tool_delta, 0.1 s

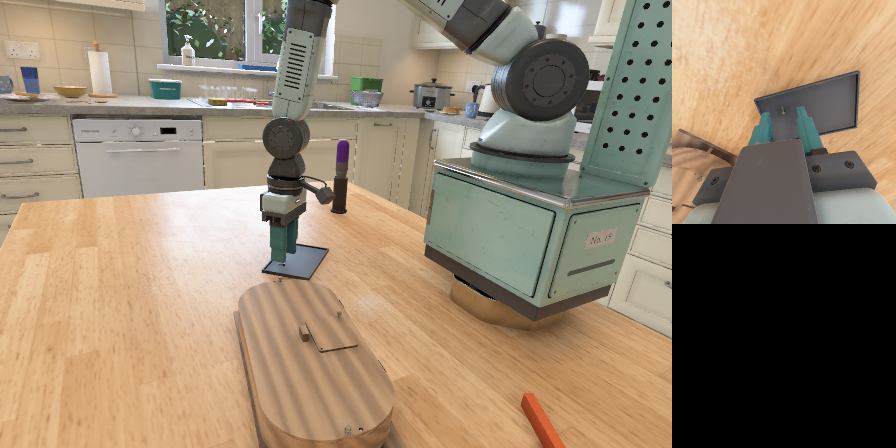R -80 335 735, 0 100 0, 33 0 94, 36. Camera 370, 2 35 94, 100 -7 0

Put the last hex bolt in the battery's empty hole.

hold
